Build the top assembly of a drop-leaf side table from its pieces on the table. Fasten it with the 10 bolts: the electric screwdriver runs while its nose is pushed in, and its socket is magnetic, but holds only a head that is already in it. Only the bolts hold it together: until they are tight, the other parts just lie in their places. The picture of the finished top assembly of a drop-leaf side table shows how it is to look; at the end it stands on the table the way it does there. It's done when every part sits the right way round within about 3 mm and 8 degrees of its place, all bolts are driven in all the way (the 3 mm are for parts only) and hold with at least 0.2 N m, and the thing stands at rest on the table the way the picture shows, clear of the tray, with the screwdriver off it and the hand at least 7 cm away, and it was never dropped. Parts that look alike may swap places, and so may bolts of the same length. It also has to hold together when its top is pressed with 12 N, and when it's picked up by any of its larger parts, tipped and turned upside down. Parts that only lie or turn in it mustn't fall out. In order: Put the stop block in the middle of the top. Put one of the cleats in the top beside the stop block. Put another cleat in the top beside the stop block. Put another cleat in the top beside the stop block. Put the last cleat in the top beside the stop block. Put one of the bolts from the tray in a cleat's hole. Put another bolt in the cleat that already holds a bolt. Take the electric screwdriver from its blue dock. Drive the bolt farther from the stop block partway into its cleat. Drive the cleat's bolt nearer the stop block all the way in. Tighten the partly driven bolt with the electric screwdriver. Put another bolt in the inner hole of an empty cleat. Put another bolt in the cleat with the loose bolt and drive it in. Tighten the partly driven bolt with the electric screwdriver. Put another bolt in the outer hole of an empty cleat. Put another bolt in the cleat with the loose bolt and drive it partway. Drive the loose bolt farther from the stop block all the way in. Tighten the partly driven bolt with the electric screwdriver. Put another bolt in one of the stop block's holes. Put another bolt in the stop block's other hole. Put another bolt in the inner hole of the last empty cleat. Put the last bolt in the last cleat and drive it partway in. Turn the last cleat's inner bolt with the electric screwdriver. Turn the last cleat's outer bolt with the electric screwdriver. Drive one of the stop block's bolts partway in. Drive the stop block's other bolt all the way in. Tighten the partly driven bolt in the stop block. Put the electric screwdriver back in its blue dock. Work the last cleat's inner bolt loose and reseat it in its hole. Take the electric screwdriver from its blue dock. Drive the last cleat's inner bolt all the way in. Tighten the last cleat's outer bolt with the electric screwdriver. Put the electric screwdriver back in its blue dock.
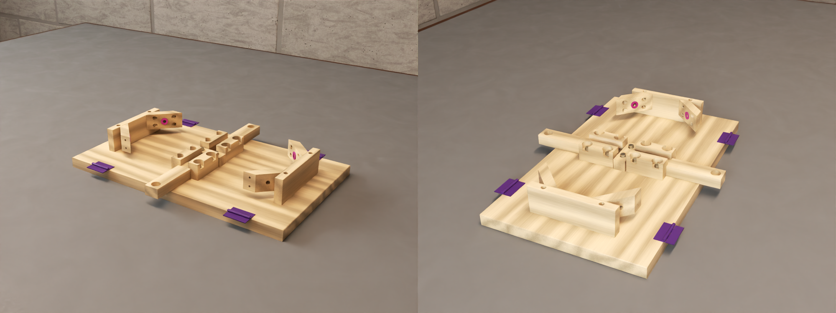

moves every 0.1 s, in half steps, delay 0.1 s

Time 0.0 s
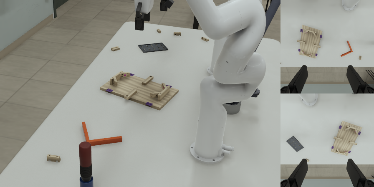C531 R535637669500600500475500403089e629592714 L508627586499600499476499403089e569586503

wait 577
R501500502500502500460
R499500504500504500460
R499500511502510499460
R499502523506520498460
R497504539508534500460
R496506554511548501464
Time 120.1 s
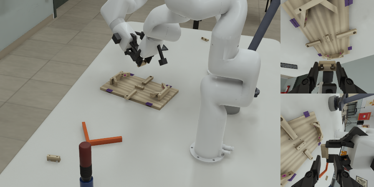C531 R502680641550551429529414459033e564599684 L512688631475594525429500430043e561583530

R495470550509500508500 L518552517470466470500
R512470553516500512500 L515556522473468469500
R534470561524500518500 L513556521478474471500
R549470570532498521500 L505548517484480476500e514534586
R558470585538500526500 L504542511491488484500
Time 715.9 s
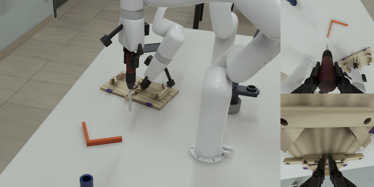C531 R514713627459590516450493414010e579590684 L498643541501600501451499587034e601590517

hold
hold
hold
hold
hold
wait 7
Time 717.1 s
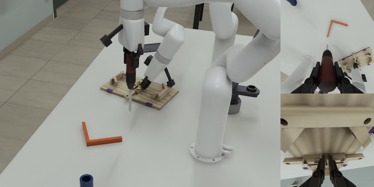C531 R514713627459590516450493414010e579590684 L498643541501600501451499587034e601590517

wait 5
R500496500
R500488500
R500476500
R499466503500502500500
R495464512499508503500
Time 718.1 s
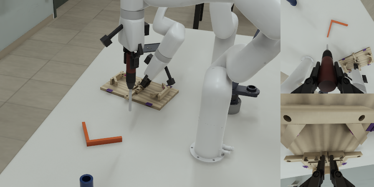C531 R514709627458590516450492414011e584587683 L498643541501600501451499587034e601590517

R491472524500514506500
R483480547497526511500
R477480566493538519500
R471480589491550526500
R471478595488554529500
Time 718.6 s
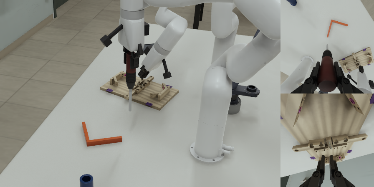C531 R510702641452584525430481431011e597584678 L498643541501600501451499587034e601590517

R474478603485556532500
R479480601485556532500
R484482597483556533500
R486484597482556535500
R491488597480556536500e519502481
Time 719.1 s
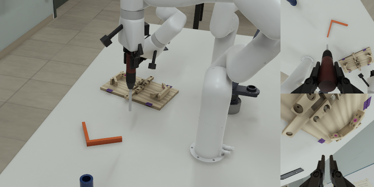C531 R504697667445574540416450477011e606584673 L498643541501600501451499587034e601590517

R495492592477554534500
R497492591478552536500
R502494594478552536500
R506494592476552537500
R511496595474554538500
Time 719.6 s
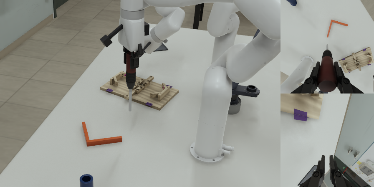C531 R504695691445565552438426526011e608584671 L498643541501600501451499587034e601590517

R516500591474552538500
R519500586477550539500
R524504585475550539500
R526508578475550539500
R530510583475552539500
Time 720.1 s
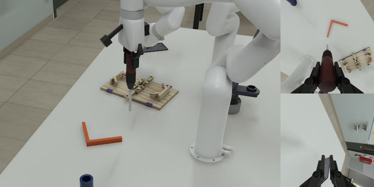C531 R509696712448560561480422560011e606584673 L498643541501600501451499587034e601590517

R528512577477548539500
R536514581477552541500
R539516576477550541500
R544516574479550540500
R550516579480552542500
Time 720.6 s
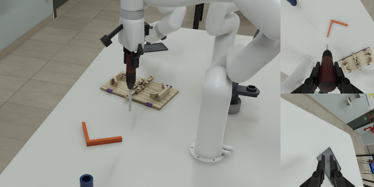C531 R518699732457557570537440571011e603583680 L498643541501600501451499587034e601590517

R550518572482550541500
R551518576482552543500
R551520570483548541500
R554520571485550540500
R550520560489544537500
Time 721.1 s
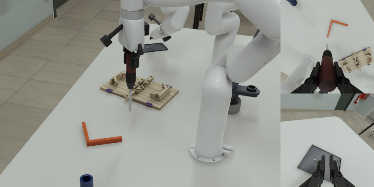C531 R532704753471555579585476548011e600584688 L498643541501600501451499587034e601590517

R547520550491538532500
R535520531496524520500
R521524519497514511500
R508528506499506504500
R503528501
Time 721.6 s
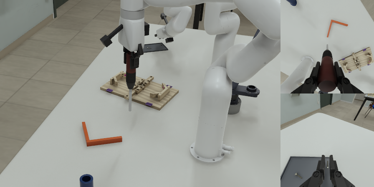C531 R540710761478554581595494530011e597585696 L498643541501600501451499587034e601590517

R499524496500500500500
R499514498
R498504501
Re503502510
hold
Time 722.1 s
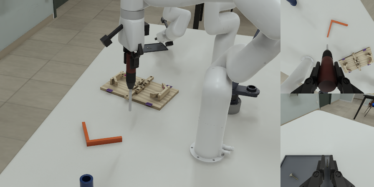C531 R540714761478554581595494530011e594586701 L498643541501600501451499587034e601590517

hold
hold
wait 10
R500502500
hold
R500506500
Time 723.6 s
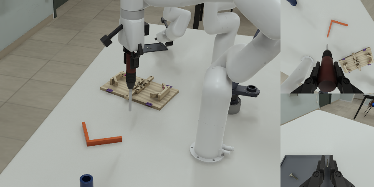C531 R540714761478554581595494530011e595587701 L498643541501600501451499587034e601590517

R500512500
R502518499
R502520499
R502514499
R501510497
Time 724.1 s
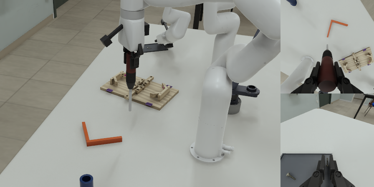C531 R540718761478554581595494530011e592588706 L498643541501600501451499587034e601590517

R502504499500502500500
R502504499
hold
hold
R502502499500500500489
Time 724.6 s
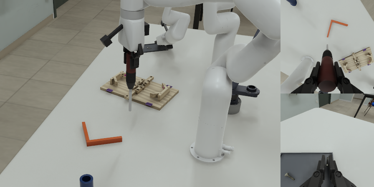C531 R540718761479554582596494529010e592589707 L498643541501600501451499587034e601590517

hold
hold
hold
hold
hold
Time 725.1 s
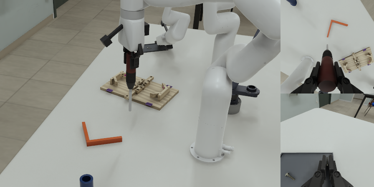C531 R540718761478553582596495529006e592589707 L498643541501600501451499587034e601590517

hold
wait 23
R502500499
R502496499
R502488499
R503470501
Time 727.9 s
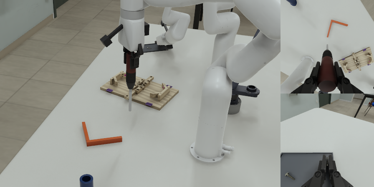C531 R540718760479554582596494529006e593588705 L498643541501600501451499587034e601590517

R498454501
R497450497499498498500
R496458489500494492500
R490468474500486481500
R482476455500478473500
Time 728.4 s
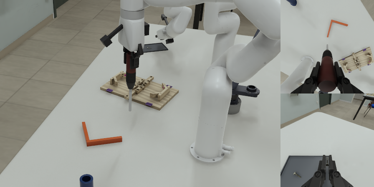C531 R540707758478555581594488533006e599584690 L498643541501600501451499587034e601590517

R474476437501468462500
R471476427503462455500
R468476420503456451500
R474480418503456451500
R474480418504454453500
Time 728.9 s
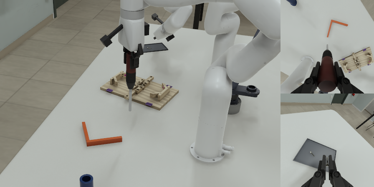C531 R534702741475562575570458558006e607584674 L498643541501600501451499587034e601590517

R474480418502454453500
R476482417502452453500
R477484421505450456500
R479486419505448456500
R479488419505448456500
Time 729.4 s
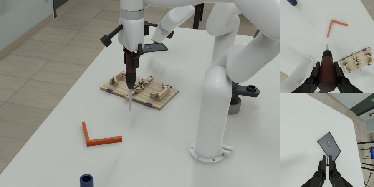C531 R527697718472570565512435575006e618586665 L498643541501600501451499587034e601590517

R481488420506446458500
R484490421508446460500
R484494417509446462500
R484498417507446462500
R484498417507444462500
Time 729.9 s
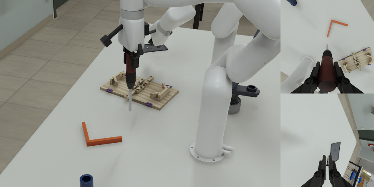C531 R522694696469577556454437562006e624586670 L498643541501600501451499587034e601590517

R486500423508444464500
R488502422508442466500
R488502422509442468500
R488504422509442470500
R488506422512440471500
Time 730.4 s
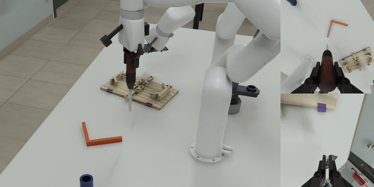C531 R519695676467583545414454522006e620584675 L498643541501600501451499587034e601590517

R492508423511442474500
R494508420511440474500
R496510420511440476500
R498512419511438476500
R497512417512436477500
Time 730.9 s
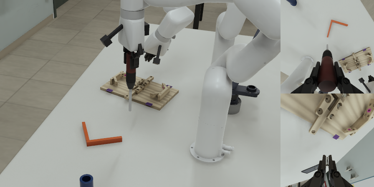C531 R517697657465586537407473474006e612583677 L498643541501600501451499587034e601590517

R496512421512438479500
R499514425513440481500
R501516429512442484500
R502514439510448486500
R500512448509456489500
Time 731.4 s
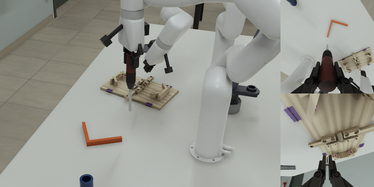C531 R517701638463589527432494427006e601584676 L498643541501600501451499587034e601590517

R499516463506470494500
R500522479503484497500
R501526491
R501528496500498500500
R501524502
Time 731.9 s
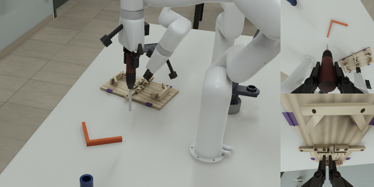C531 R517707631462590524447500415006e593585675 L498643541501600501451499587034e601590517

R500512500
hold
hold
R500500500
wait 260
R503500501
R504502505
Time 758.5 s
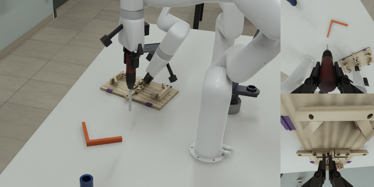C531 R517708631462590524447500415006e592586675 L498643541501600501451499587034e601590517

R505502509
R503504510
R502504508
R502508506
R501510504
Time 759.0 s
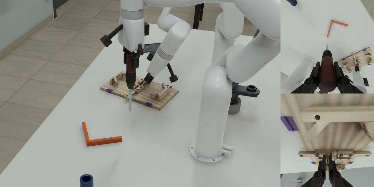C531 R518710633462590524447500415006e593585676 L498643541501600501451499587034e601590517

R502510499
R501508497
R499508498
R500508500
R500508500
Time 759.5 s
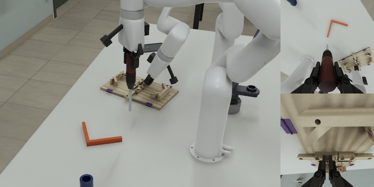C531 R518712633462590524447500415006e590586675 L498643541501600501451499587034e601590517

R499508498
R498506501
R500504500
hold
hold
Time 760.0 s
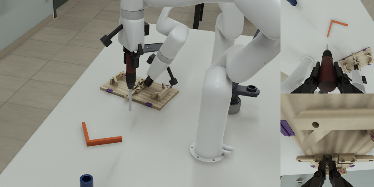C531 R518713633462590524447500415006e589587675 L498643541501600501451499587034e601590517

hold
R500500500
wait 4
R499500498
hold
R499500496
hold
R499500496
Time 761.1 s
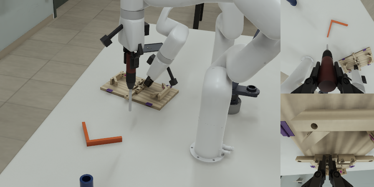C531 R518713632462590524447500415006e588587675 L498643541501600501451499587034e601590517

R497500497
hold
R497500499
R499500498
R499498496
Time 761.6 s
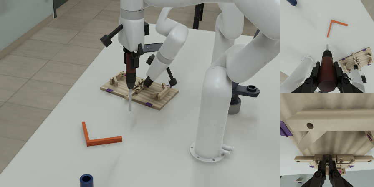C531 R518713631462590524447500415006e587587675 L498643541501600501451499587034e601590517

R499498496
hold
hold
hold
hold
